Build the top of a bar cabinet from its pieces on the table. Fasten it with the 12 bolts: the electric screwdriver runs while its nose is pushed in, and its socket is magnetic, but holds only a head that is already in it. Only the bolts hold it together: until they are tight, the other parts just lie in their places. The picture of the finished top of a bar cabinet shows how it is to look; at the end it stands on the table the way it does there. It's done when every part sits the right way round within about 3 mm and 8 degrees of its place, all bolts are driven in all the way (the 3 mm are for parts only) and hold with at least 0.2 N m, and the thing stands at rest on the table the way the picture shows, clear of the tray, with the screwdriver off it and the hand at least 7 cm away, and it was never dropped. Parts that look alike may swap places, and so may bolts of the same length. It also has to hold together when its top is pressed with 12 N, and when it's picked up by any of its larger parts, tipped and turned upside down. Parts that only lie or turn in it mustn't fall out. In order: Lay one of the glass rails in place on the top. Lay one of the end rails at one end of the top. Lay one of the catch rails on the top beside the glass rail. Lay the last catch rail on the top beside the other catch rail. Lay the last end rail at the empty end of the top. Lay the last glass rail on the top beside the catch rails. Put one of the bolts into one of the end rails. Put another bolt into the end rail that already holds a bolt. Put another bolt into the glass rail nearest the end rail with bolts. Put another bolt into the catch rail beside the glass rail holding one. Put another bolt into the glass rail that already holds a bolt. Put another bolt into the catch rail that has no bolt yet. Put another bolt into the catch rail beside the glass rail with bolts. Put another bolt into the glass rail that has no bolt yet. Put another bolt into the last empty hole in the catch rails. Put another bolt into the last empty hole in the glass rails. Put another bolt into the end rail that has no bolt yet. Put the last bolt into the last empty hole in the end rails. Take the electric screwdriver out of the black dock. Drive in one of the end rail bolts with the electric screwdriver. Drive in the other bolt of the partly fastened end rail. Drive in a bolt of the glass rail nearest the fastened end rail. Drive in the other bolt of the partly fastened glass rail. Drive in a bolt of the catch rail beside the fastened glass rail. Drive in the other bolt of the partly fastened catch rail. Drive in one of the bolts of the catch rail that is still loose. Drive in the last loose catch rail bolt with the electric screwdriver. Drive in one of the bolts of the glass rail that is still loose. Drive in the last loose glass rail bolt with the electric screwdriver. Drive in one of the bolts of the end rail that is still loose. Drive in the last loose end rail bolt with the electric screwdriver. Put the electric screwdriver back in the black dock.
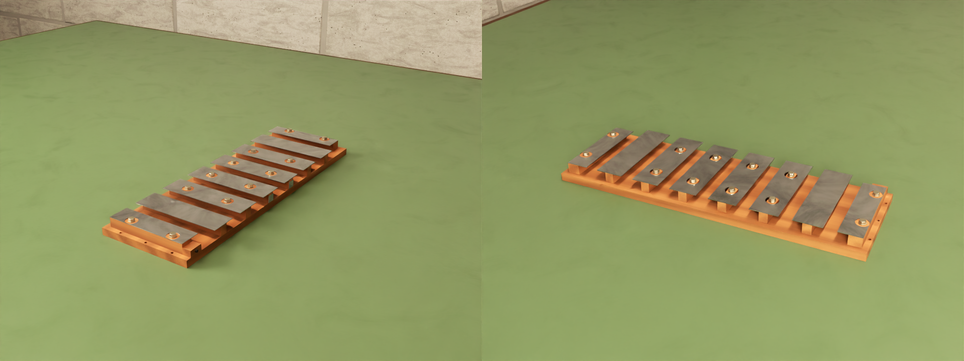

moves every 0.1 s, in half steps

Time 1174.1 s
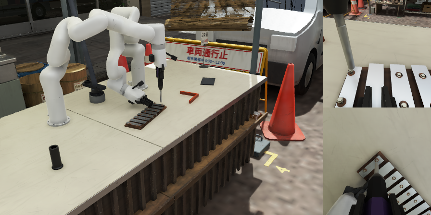C524 R493642671501600499537499407028e392564636 L476683667585537463460500408013e438561726

R507510503
R504508502
R503504501
R501502502
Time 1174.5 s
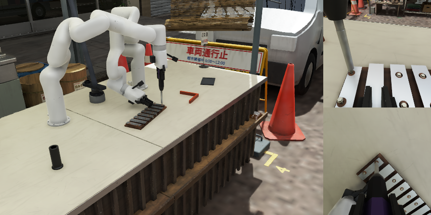C524 R494644671501600499537499407028e393565636 L476683667585537463460500408013e438561726

R501502502
R501502502
R503502501
R504500502
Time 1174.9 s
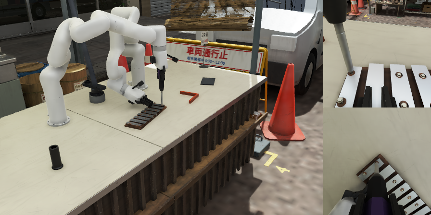C524 R494644671501600499537499407028e394566636 L476683667585537463460500408013e438561726

R504498502
R501498502
R499498498
R498498497
